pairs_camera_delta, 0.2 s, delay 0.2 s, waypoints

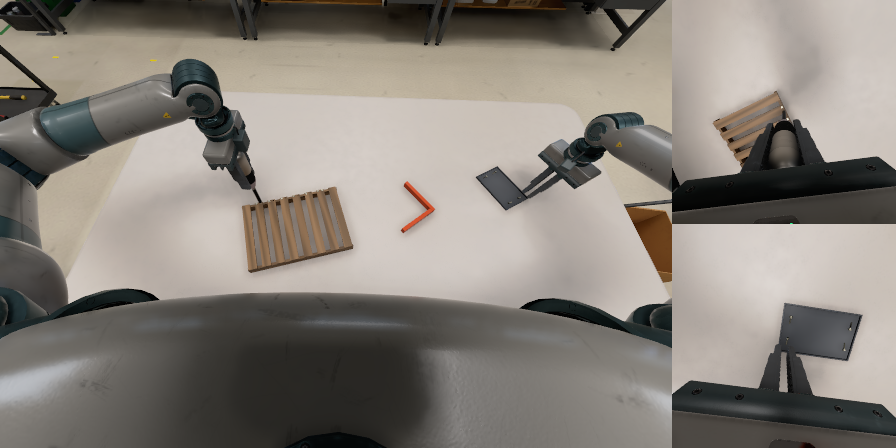R 626 -104 787, 1 42 91, -46 -81 37, 11. L -238 -123 654, -1 41 91, 5 -91 41, 36. Base. Camera 710, 0 -42 -91

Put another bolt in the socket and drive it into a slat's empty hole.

R: position x=+1 y=+0 z=-1 grip=-1 | L: position x=+0 y=+4 z=+7 rotation rx=+0.0 ry=+0.4 rz=+0.4 grip=-35 | base forward=+0 left=+0 turn_left=+0.0
